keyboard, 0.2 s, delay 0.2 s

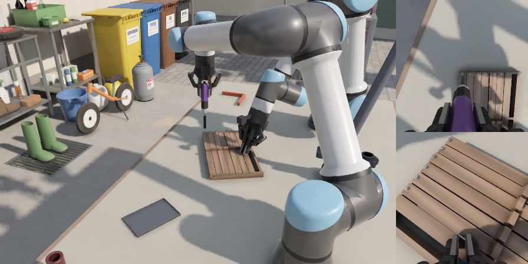R 169 641 1080, -35 90 -27, -61 0 79, 9. L 18 478 1247, -1 100 2, 100 1 7, 29. Camera 1454, -1 47 88, 100 2 0

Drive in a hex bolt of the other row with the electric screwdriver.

L> a1 f5 w3 x10
